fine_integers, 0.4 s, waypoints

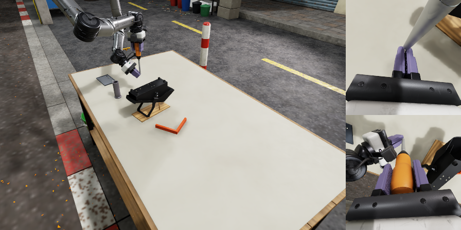R 361 49 302, 0 0 -100, 98 18 0, 37. L 342 47 121, 74 16 -66, 21 -98 0, 2. Base. Camera 1166 -1004 788, -37 70 -61, 88 47 0
36118,4923,30219,-20042,-24118,-21,3705,34180,4709,12072,-27666,-2891,-12545,168,0,0,0

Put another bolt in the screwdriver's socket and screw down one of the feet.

36135,4919,30315,-20041,-24118,-25,0,34267,4486,12234,-27180,-4155,-12329,34,0,2,0
